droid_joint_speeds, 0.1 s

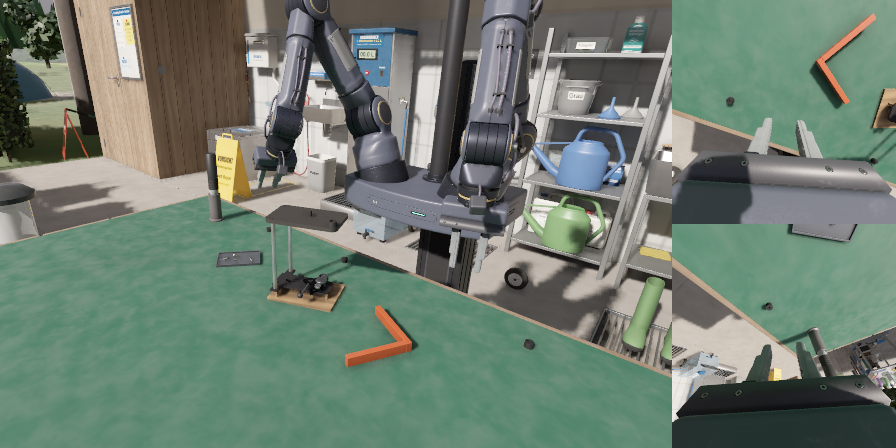R joints -4 30 -9 124 -65 56 -14, 335 -350 177, -14 -54 -83, 90 -42 13, 35. L joints -27 33 -48 121 9 31 -4, 372 276 159, -1 -1 -100, 30 -95 1, 34. Torso joints 564. Base. Camera 1045 528 501, -70 -61 -37, -66 75 3

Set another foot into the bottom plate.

[0.05, 0.81, -0.40, 0.32, -1.43, -0.33, 0.78, 0.69, 0.97, 0.04, 0.34, 0.05, -0.15, -0.39, -0.90, 0.69, -0.001, 0.000, 0.000, 0.00]
